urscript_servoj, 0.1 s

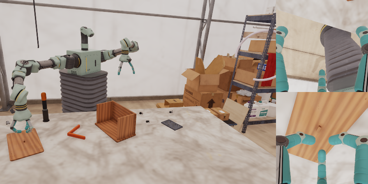R joints 75 97 -101 67 -100 79 60, 228 -748 77, 0 1 -100, 43 90 0, 30, tips 0 -23 133, 20 12 133, -20 11 133. L joints 111 14 -86 93 -111 121 -51, 452 10 362, 0 0 -100, 0 -100 0, 142, tips 0 82 147, 71 -41 147, -71 -41 147. Torso joints 357. Base. Camera 1279 -1325 705, -43 85 -31, 88 47 6
servoj([1.3046, 1.6935, -1.7587, 1.1754, -1.7458, 1.3810, 1.0535]) # right
rq_move(200) # right
set_thumb([0.000, -0.023, 0.133]) # right
set_index([0.020, 0.012, 0.133]) # right
set_middle([-0.020, 0.011, 0.133]) # right
servoj([1.9347, 0.2511, -1.4981, 1.6217, -1.9332, 2.1141, -0.8863]) # left
rq_move(0) # left
set_thumb([0.000, 0.082, 0.147]) # left
set_index([0.071, -0.041, 0.147]) # left
set_middle([-0.071, -0.041, 0.147]) # left
set_torso([0.357])
set_base([0.000, 0.000, 0.0000])

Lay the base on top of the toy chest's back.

servoj([1.3037, 1.6920, -1.7577, 1.1715, -1.7455, 1.3840, 1.0320]) # right
set_base([0.000, 0.000, 0.0001])
